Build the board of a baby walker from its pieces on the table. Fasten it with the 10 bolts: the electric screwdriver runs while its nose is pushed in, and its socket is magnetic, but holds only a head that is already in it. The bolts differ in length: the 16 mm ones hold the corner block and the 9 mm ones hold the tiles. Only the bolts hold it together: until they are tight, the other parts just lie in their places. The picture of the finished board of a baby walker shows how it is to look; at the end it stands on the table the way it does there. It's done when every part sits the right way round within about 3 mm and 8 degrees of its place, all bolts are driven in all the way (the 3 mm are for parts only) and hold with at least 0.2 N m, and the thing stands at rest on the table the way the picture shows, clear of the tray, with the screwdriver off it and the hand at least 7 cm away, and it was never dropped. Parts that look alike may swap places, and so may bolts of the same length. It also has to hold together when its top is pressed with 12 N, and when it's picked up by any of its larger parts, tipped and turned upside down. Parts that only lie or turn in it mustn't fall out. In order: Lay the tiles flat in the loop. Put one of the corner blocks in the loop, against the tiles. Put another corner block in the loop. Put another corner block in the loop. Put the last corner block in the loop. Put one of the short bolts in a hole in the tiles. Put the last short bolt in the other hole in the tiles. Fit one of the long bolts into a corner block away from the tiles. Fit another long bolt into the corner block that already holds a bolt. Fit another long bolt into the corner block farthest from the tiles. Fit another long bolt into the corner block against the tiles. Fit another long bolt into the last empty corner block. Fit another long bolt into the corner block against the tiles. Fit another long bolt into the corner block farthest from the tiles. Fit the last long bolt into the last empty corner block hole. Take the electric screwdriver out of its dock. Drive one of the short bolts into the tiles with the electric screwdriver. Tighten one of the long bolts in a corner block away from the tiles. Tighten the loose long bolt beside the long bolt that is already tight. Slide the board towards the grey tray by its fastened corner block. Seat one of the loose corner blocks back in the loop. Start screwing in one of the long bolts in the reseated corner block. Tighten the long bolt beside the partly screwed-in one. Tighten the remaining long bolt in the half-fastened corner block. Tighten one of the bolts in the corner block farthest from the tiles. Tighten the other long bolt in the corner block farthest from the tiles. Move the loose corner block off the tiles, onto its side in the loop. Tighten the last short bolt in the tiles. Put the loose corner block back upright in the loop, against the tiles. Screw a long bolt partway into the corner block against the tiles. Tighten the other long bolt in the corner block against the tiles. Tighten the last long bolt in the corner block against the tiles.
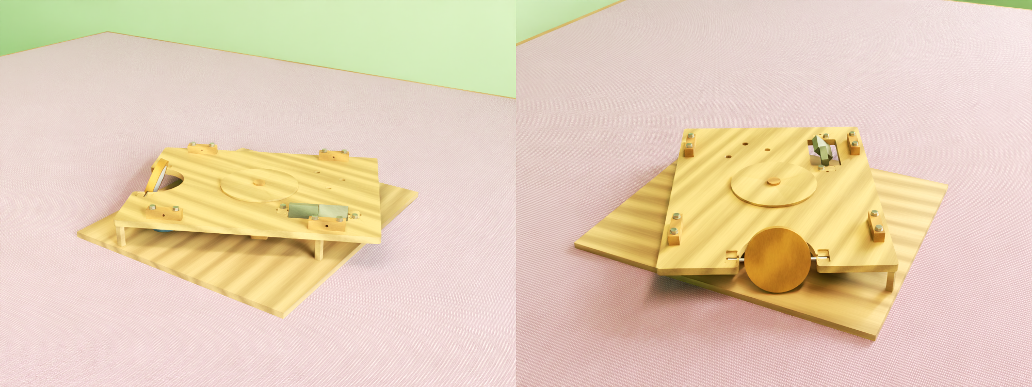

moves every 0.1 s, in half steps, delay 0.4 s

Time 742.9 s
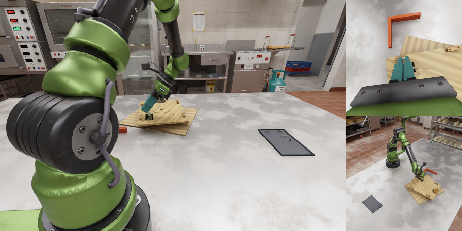C526 R465567392440579491487501599006e484472339

hold
R500504500
hold
R501502501
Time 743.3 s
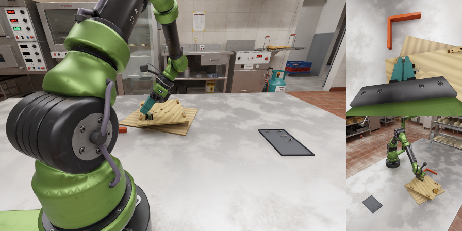C526 R464568392440579491487501599006e484472339

R500502500
R501502499
R501504499
R501506499
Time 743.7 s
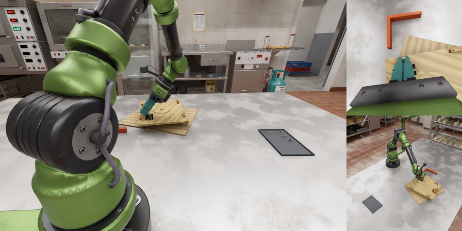C526 R464569392440579491487501599006e484473340

hold
R500504500
hold
hold
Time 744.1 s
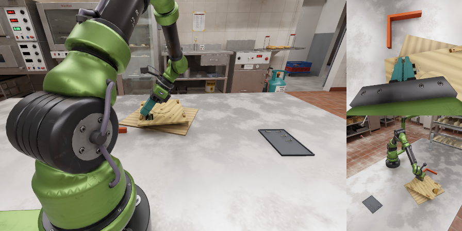C526 R464570392440579491487501599006e484473340

hold
hold
hold
hold
R500500500500500500505
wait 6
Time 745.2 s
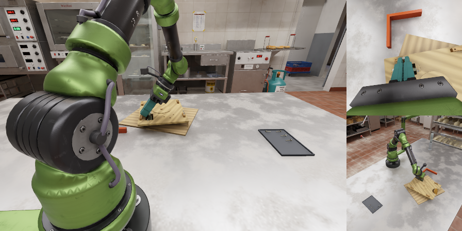C526 R464570392440579491487501599006e485473340

hold
hold
hold
hold
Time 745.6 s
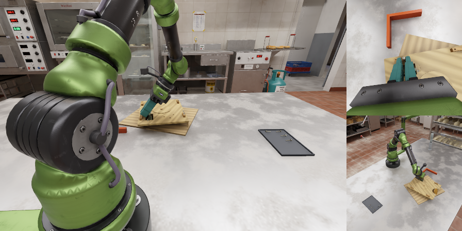C526 R464570392440579491487501599011e485473340

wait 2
R500500500501500496500
R497500500502500489500
R496500502503498476500
R496498499503498467500
R496496499505500464500
R496498499505500464500
R496498499505500464500
R496498499504500463500
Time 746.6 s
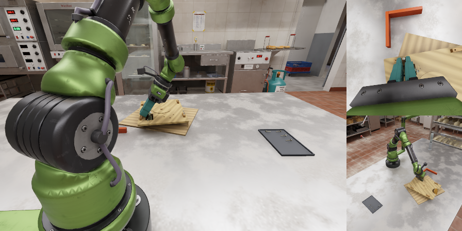C526 R464570392444583492487501599011e481471339

R497498500504500463500
R497498500505500464500
R499498499504500471500
R499498501505500480500
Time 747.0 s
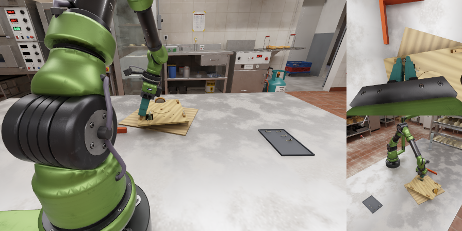C526 R463570392471596496487501599011e470465335

R500500500502500489500
hold
hold
hold
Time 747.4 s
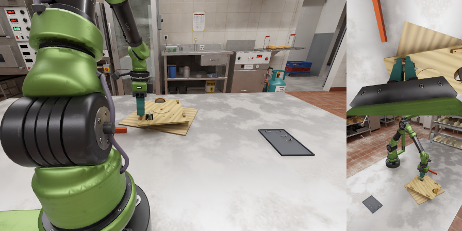C526 R462569391495600499487500599011e461463332

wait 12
R499498501
hold
hold
hold
hold
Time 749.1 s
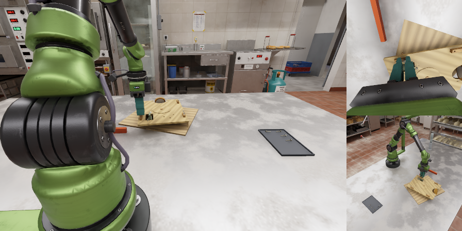C526 R462569391500600500487500599011e459463331

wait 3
R500500500500500500497
hold
R500500500500500500508
hold
R500500500500500500497
R500500500500500500497
hold
hold
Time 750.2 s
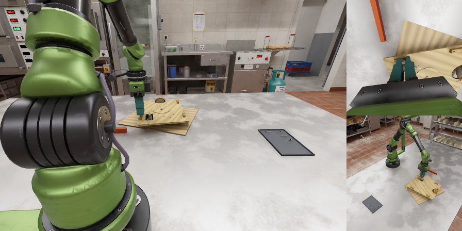C526 R462569392500600500487500599007e459463331

R500500500500500500508
hold
R500500500500500500497
hold
hold
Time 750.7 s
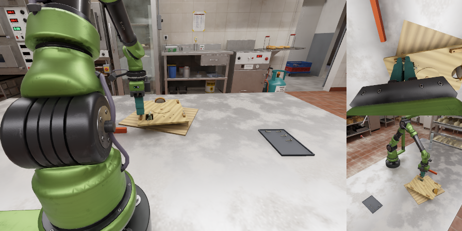C526 R462569392500600500487500599008e459463331

hold
hold
hold
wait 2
R500500500500500500508
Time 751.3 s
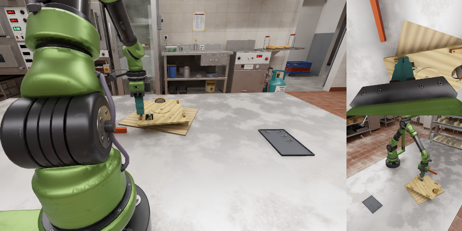C526 R462569392500600500487500599004e459463331

hold
hold
hold
hold
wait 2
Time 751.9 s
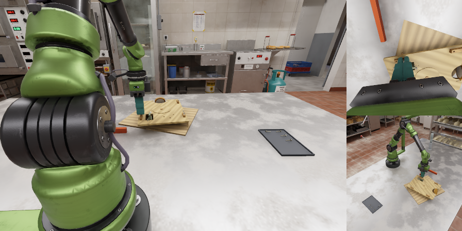C526 R462569392500600500487500599005e459463331

hold
hold
hold
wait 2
R500502500
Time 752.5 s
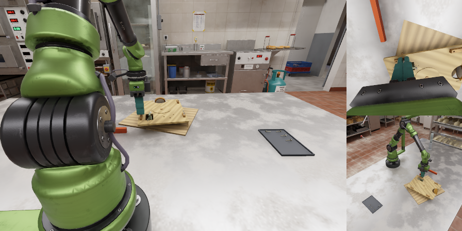C526 R462569392500600500487500599005e459463331

R500504500500498500500
R500504500500480500500
R500502500500454500500
R500502500500426500500
R499504501500402500500
R500504500500390500500
R501504499500388500500
